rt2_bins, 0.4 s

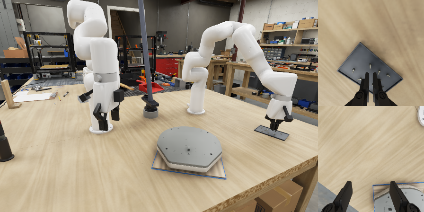R 390 -330 190, 0 0 -100, -76 65 1, 76. L 501 513 51, 0 0 -100, -54 -84 0, 8. Camera 978 -419 456, -84 41 -34, 43 90 2

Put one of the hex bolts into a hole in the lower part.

0 128 128 128 128 128 128 37 129 128 115 128 128 128 229
